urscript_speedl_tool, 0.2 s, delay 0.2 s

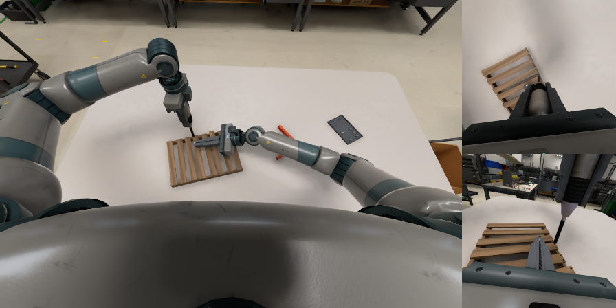R -145 657 350, -93 36 5, 5 0 100, 2. L -173 546 401, -1 100 0, 6 0 100, 36. Base. Camera 711, 0 91 42, 100 0 0

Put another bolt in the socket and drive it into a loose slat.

speedl(in_tool([-0.010, -0.002, 0.006, 0.00, 0.00, 0.00]), a=5) # right
rq_move(246) # right
speedl(in_tool([0.000, 0.000, 0.000, 0.00, 0.00, 0.00]), a=5) # left
rq_move(254) # left
set_base([0.000, 0.000, 0.00])
